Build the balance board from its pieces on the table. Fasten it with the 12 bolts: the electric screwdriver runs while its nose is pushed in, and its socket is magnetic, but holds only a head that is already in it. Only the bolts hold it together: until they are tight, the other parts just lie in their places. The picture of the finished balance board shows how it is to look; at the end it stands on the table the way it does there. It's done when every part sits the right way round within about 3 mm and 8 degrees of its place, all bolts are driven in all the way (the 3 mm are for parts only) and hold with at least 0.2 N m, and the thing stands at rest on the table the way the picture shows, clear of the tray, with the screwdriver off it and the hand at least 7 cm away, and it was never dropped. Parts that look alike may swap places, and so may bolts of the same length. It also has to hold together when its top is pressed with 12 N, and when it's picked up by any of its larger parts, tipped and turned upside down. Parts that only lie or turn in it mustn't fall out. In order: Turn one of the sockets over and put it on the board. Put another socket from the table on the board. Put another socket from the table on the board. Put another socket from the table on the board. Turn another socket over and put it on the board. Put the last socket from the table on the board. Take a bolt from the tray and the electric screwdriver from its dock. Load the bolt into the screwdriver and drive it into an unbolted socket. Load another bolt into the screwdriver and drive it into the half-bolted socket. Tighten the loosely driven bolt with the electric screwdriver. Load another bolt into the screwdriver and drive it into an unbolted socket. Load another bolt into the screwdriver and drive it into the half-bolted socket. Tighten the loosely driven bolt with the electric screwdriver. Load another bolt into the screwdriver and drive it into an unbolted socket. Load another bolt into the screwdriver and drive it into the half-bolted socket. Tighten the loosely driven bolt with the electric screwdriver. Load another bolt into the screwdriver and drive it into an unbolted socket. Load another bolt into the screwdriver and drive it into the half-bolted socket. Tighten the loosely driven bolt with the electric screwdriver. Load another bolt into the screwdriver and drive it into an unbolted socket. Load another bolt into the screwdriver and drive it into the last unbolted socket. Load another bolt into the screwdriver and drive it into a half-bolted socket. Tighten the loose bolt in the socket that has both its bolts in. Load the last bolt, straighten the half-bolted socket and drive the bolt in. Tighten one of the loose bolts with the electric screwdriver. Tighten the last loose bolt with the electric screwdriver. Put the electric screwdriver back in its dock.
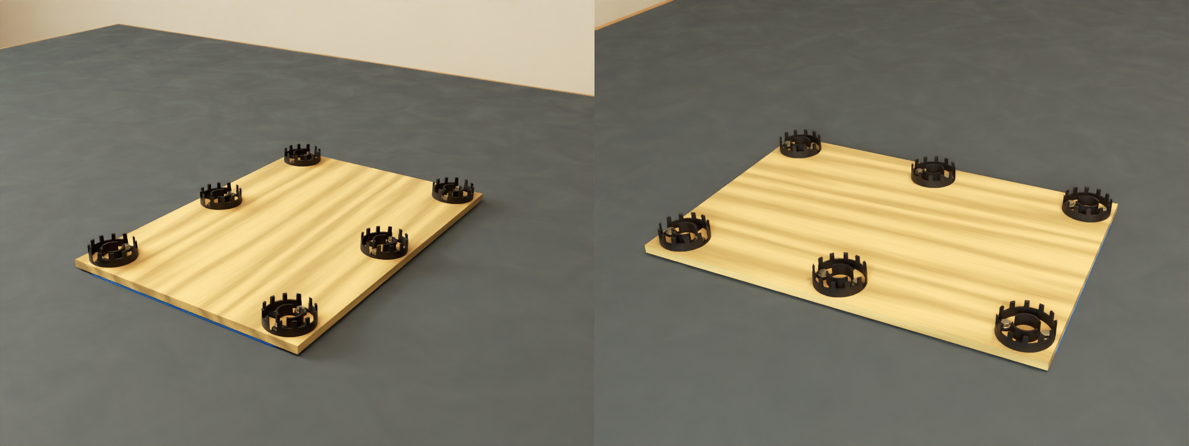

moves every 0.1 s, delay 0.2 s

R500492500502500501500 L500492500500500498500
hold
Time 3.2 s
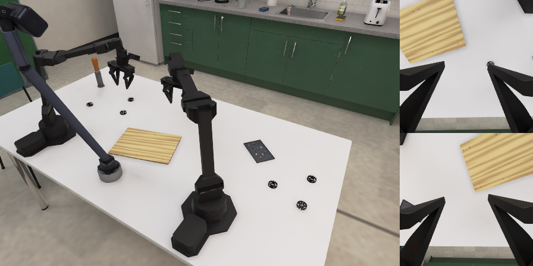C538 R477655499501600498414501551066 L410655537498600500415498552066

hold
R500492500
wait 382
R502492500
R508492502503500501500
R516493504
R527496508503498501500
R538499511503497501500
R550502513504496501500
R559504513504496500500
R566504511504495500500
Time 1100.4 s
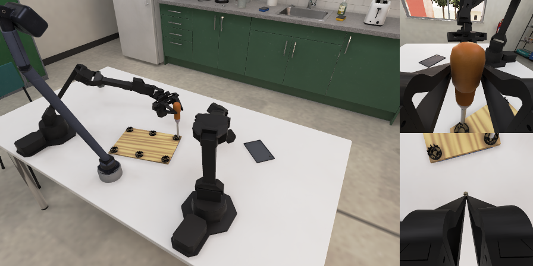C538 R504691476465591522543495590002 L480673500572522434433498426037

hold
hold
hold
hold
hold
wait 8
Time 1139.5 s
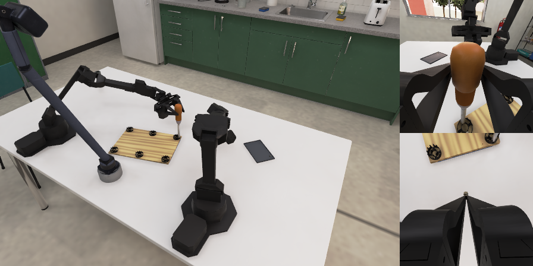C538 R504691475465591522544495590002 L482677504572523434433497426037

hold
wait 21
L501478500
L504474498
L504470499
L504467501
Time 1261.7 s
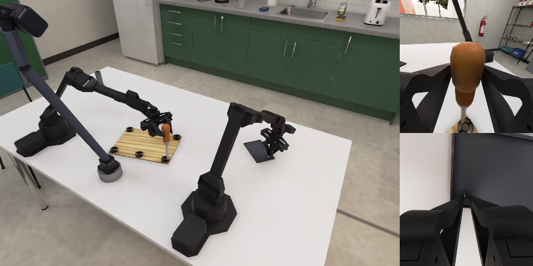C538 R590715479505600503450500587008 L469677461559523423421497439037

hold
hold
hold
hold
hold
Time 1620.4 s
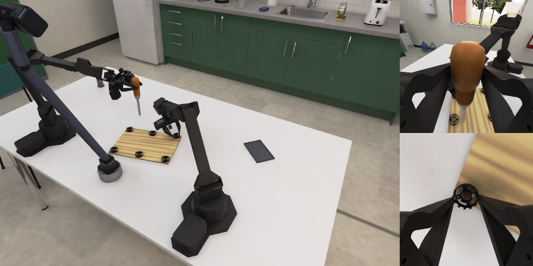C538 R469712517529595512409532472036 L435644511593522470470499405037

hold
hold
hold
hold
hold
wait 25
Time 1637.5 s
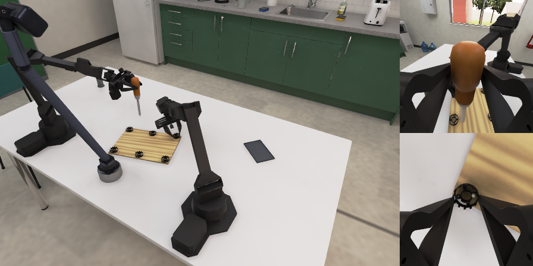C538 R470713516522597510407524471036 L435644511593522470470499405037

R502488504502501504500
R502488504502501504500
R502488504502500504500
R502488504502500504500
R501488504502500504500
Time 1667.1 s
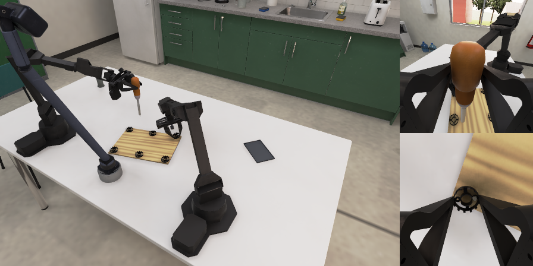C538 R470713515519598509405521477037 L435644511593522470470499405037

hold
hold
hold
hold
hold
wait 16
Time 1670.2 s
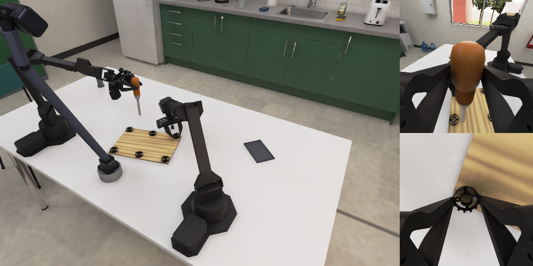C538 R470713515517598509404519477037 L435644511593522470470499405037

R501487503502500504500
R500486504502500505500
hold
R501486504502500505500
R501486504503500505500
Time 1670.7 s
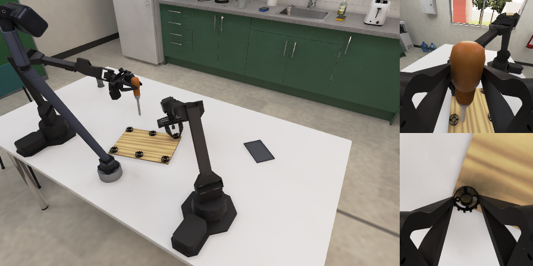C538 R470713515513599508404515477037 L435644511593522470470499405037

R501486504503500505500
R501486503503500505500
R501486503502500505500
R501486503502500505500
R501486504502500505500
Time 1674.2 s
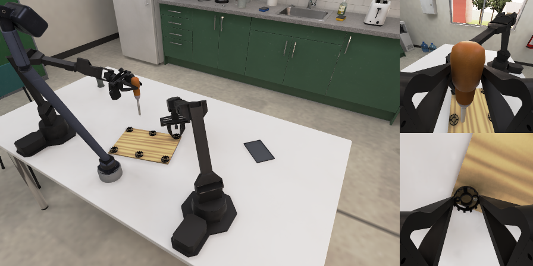C538 R471714515500600505403501477037 L435644511593522470470499405037

hold
hold
hold
hold
hold
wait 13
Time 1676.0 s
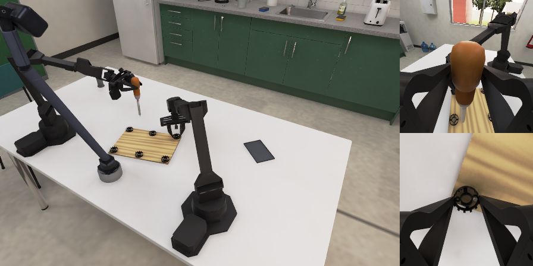C538 R471714515500600505403501477037 L435644511593522470470499405037

hold
hold
hold
hold
hold
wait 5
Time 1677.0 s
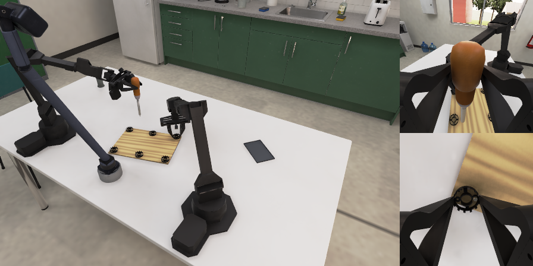C538 R471714515500600505403501477037 L435644511593522470470499405037

hold
hold
hold
hold
hold
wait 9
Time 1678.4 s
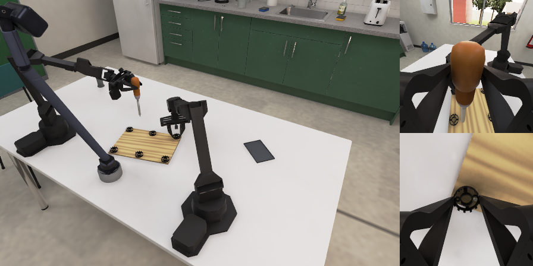C538 R471714515500600505403501477037 L435644511593522470470499405037

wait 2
R500486503503500501500
R501486503503502501500
R501485502503505501500
R501484502503509502500
R501484502503511502500
R501483502503513502500
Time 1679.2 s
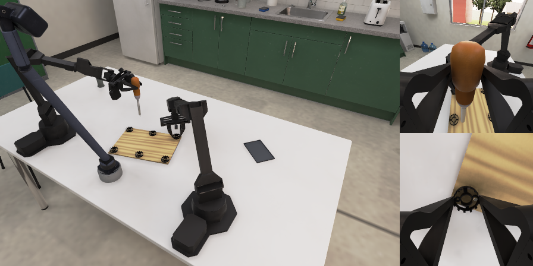C538 R471714515500600505402501481037 L435644511593522470470499405037

R501483502503514502500
R501483502503515503500
R501484502503515503500
R501484502503515503500
R500484503503514503500
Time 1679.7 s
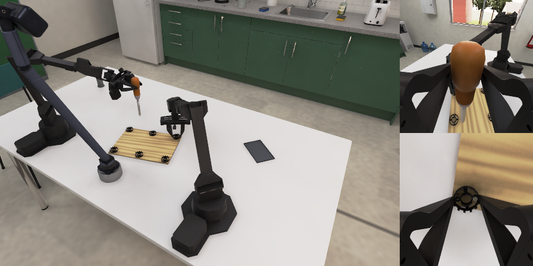C538 R471714515500600505400500497037 L435644511593522470470499405037

R500484503503514502500
R500484503503514502500
R499484503503514502500
R499484503504513502500
R499484503504510502500
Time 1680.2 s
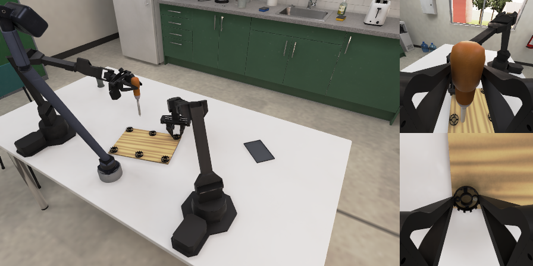C538 R471714514500600504402499518037 L435644511593522470470499405037

R499484503504507502500
hold
hold
hold
hold
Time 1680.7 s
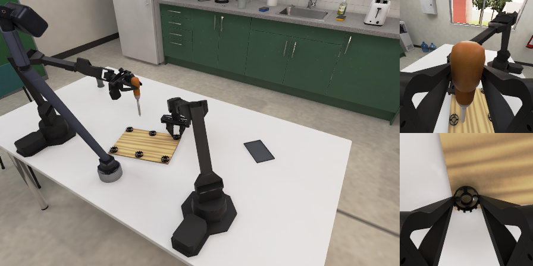C538 R471714514500600505404499527037 L435644511593522470470499405037

hold
hold
hold
hold
hold
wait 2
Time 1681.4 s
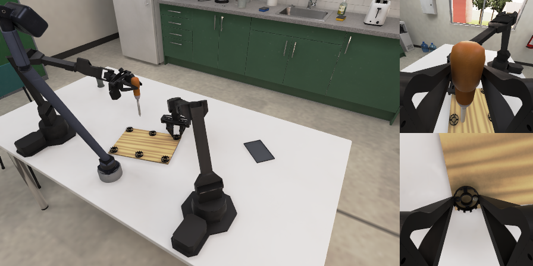C538 R471714514500600505404499527037 L435644511593522470470499405037

hold
hold
hold
hold
hold
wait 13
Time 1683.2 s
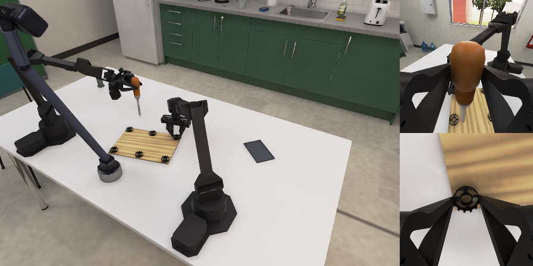C538 R471714514500600505404499527037 L435644511593522470470499405037

hold
hold
hold
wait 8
R498484504504501502515
R498484504504501502505
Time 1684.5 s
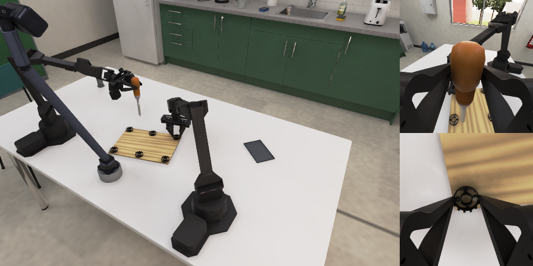C538 R471714514500600505404499527037 L435644511593522470470499405037

hold
hold
R499483505504501502508
hold
hold
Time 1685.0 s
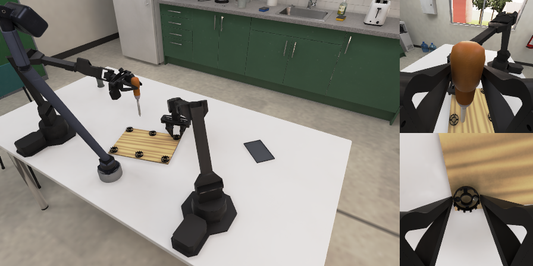C538 R471714514500600505404498527042 L435644511593522470470499405037

hold
hold
hold
hold
hold
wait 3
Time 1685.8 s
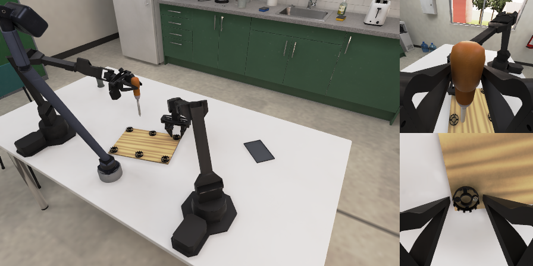C538 R471714514499600505404498527050 L435644511593522470470499405037

R499483505
R499479507
R499474509505501502503
R499469509
R498463510
R499461509
R500462508505501502503
R500465508
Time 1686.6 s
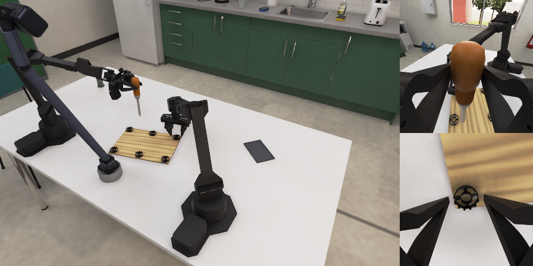C538 R471712514500600504404498527053 L435644511593522470470499405037

R499469508
R499473508
hold
hold
R499478508
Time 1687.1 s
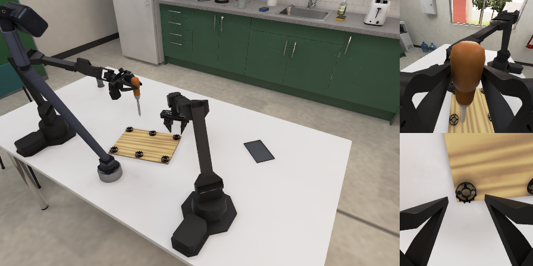C538 R471707514500600504404499527056 L435644511593522470470499405037

hold
hold
hold
hold
hold
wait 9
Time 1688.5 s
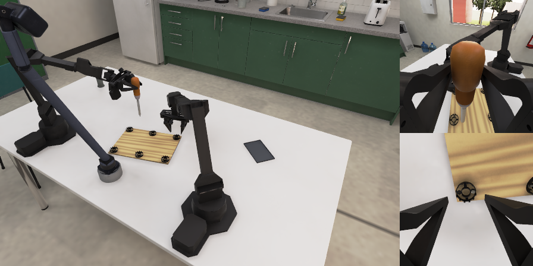C538 R471706514500600504404498527056 L435644511593522470470499405037

hold
hold
hold
hold
hold
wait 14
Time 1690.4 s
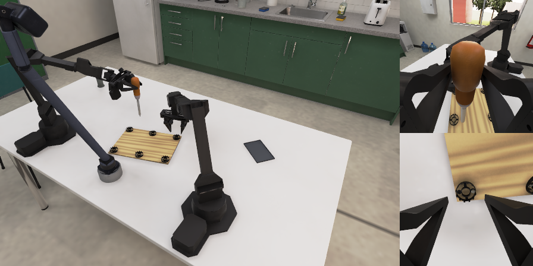C538 R471706514500600504404498527056 L435644511593522470470499405037

hold
hold
hold
hold
hold
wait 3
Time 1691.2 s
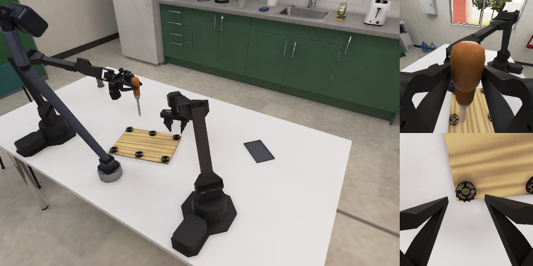C538 R471706514500600505404498527056 L435644511593522470470499405037

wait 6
R499480507505501502497
R499478507
R499476507505501502491
R499472506
R499469506505501502490
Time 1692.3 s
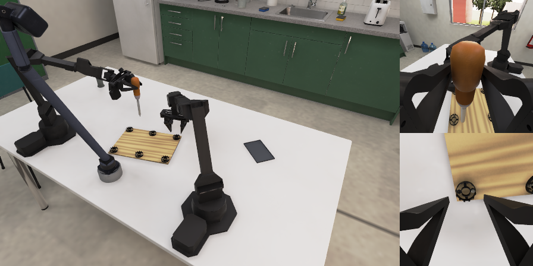C538 R471706514500600505404498527048 L435644511593522470470499405037

R501468503505503502500
R504468501504505503493
R508468498503509504500
R514469495502513505497 L500484499
R520471492502518506500 L505483500499501496500
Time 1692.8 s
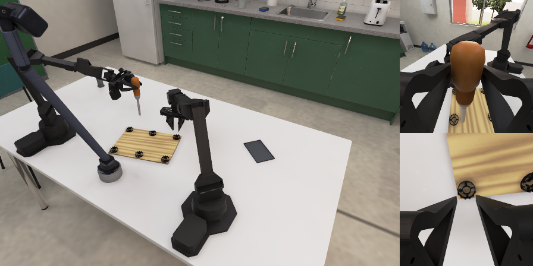C538 R472701513499600505405497530029 L435644511593522470470499405037

R523472489502521507497 L511482500499502495500
R524474487502524508500 L523480499499504495500
R524475485502525509500 L535479498499506494500
R524476484502525509500 L548479497499509494500
R524477483502525509496 L558481496498511494500
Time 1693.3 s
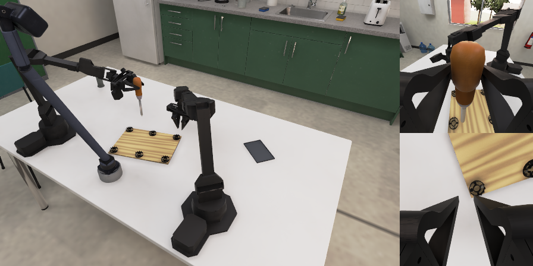C538 R479696508492600504417492555023 L440644511592521467466499406037

R522477482502525509500 L564486497499513494500
R521478482501525509497 L566492497499514494500
R520480482501525508500 L564502499500515495500
R519483482500525508500 L560511499500516496500
R518485481501525508500 L552520499501515497500
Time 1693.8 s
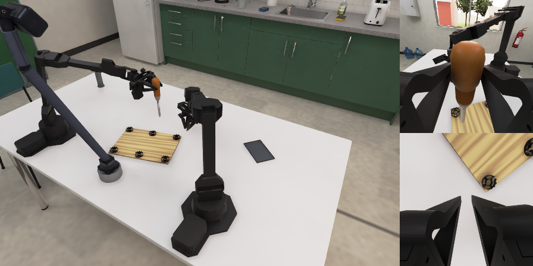C538 R488691500484599506441486579016 L463646509585519451451498413037

R517485480501525508495 L544526500501514497500
R517485480501525508500 L533527500501511497500
R517486480500525509500 L525525499501509497500
R516488481500525509500 L514519497500506497500
R515490481500525509500 L507512493500505497500
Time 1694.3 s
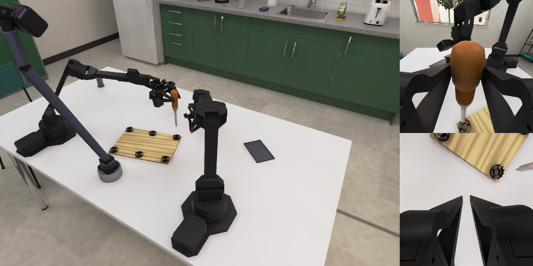C538 R494689493478597509468484594011 L479662508575521438437498423037

R514490481500525508500 L502503493
R513491480499525508496 L501493493
R512491480499525508500 L500486494
R511492479499525509496 L500485494
R510493479499525509500 L500486495499500497500
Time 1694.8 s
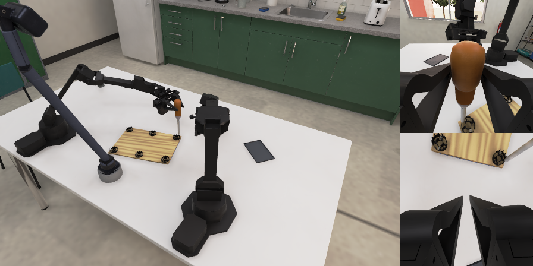C538 R499688484471595513503487599006 L481672507572522434433498426037

R509495480500524508495 L500485496
R508496483500522507500
R506496486500519506500
R505495490500514505500
R504495493501510504500
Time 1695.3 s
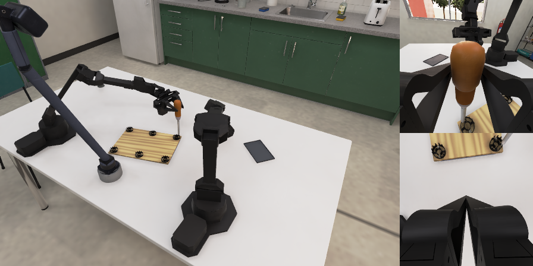C538 R502688476467592520534492594000 L481673506572522434433498426037

hold
R502495499502504502500
R501495501502503501500
hold
hold
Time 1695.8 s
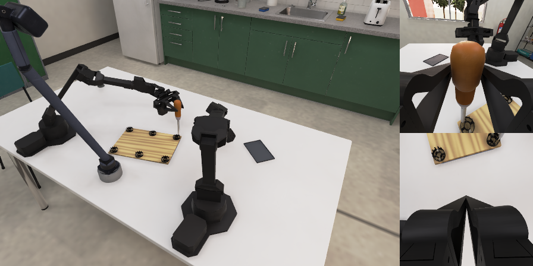C538 R503688473465591522544495590000 L481673506572522434433498426037

hold
hold
hold
hold
hold
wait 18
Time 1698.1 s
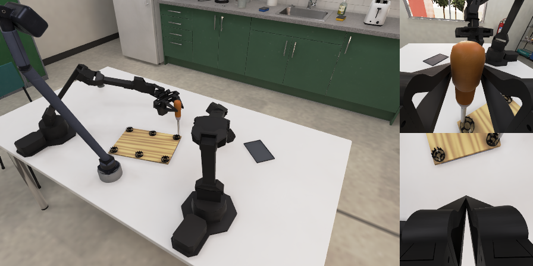C538 R503688473465591522544495590000 L481674506572522434433498426037

hold
hold
hold
hold
hold
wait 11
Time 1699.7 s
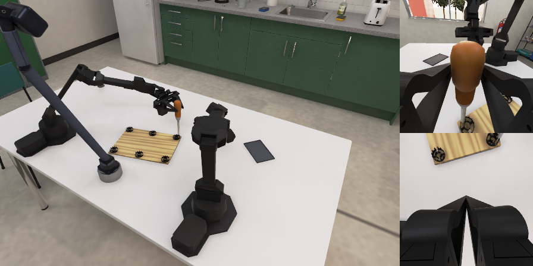C538 R503688473465591522544495590000 L481674506572522434433498426037

hold
hold
hold
hold
hold
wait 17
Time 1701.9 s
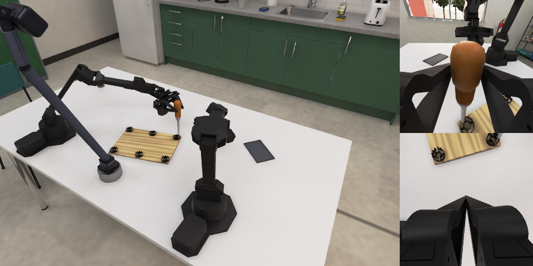C538 R503688473465591522544495590000 L481674506572522434433498426037

hold
hold
hold
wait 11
L500480496
L500480494
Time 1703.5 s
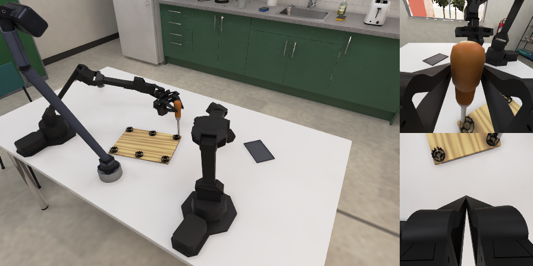C538 R503688473465591522544495590000 L481674506572522434433498426037

L500481492
L500481491
L499482491
L498484492
L499485495
L500483497
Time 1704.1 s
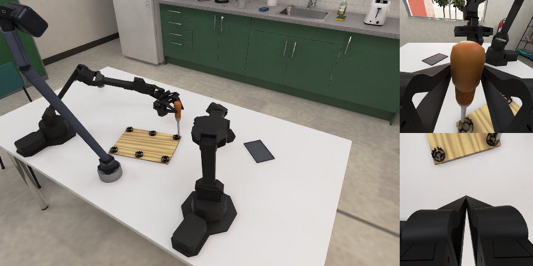C538 R503688473465591522544495590000 L481675504572523434433498426037

L501481498
L501482498
hold
L502483498
hold
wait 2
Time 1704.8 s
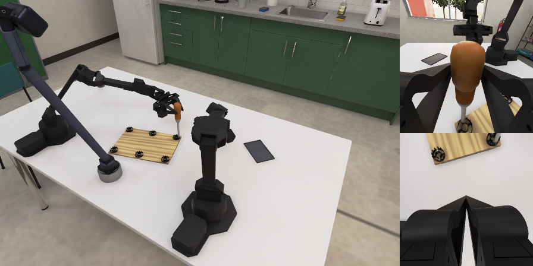C538 R503688473465591522544495590000 L480676504572522434433498426037

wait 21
L502480498
L503477499
L504474499
L503473499
L503473499
hold
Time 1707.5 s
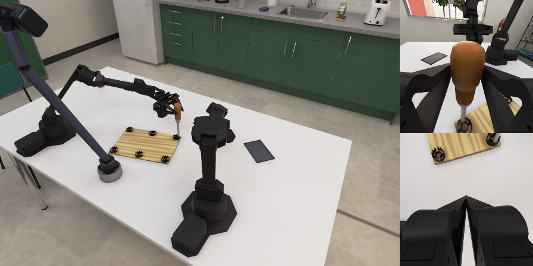C538 R503688473465591522544495589000 L481676504572523434433497426037

L503476499
L503477500
L503479501
L503481501
L504482502
hold
L504480502
L504479503
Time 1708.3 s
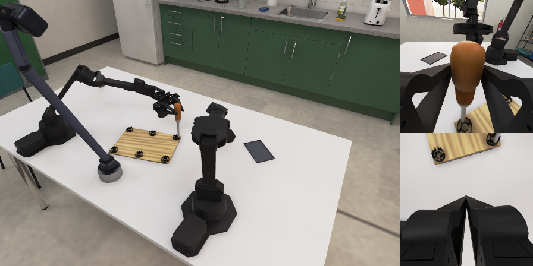C538 R503688473465591522544495589000 L481676504572523434433497426037

hold
hold
hold
hold
hold
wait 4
